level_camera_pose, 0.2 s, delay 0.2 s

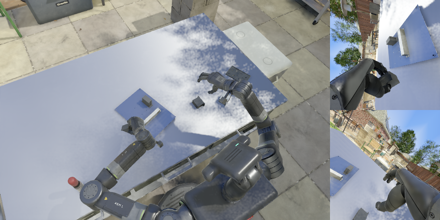R 256 989 723, -30 91 29, -65 -42 64, 67, tips 15 6 124, 23 88 125, 6 88 126, -10 40 66, -21 39 59. L -133 1119 529, -61 78 15, -16 7 -99, 24, tips 15 -28 124, 23 -67 125, 6 -67 125, -10 -43 56, -22 -42 51. Base. Camera 1244, 4 87 50, 100 -4 0
R564747431470591529435458564067t500500500i500500500m500500500r500500500l500500500 L467780382439578515484507401024t500500500i500500500m500500500r500500500l500500500 B500500500

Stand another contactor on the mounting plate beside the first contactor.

R563747430469591528436458565067l500500499 L490775392419547535461500408009t501486496i499507498m499507498l501501501
